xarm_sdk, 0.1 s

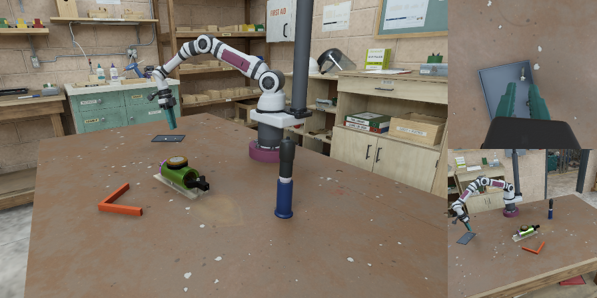R 245 -414 72, -10 13 -99, 81 59 0, 17. Camera 679 774 408, -48 -80 -35, -85 52 -3
arm.set_servo_cartesian([245.3, -414.0, 71.8, -179.7, -9.8, 126.0])
arm.set_gripper_position(177)

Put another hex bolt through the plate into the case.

arm.set_servo_cartesian([245.3, -414.0, 67.7, -179.7, -9.8, 126.0])
